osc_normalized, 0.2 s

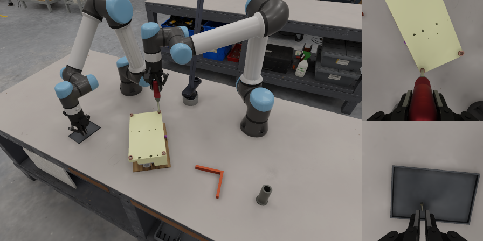R 527 -387 42, 0 0 -100, -100 5 0, 7. L 268 -60 267, 1 0 -100, 18 -98 1, 33. Camera 1020 484 911, -63 -35 -69, -46 89 -2

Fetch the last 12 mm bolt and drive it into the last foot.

[0.000, 0.000, 0.000, 0.000, 0.000, 0.000, 0.80, 0.000, 0.003, 0.005, 0.000, 0.000, 0.000, 0.44]
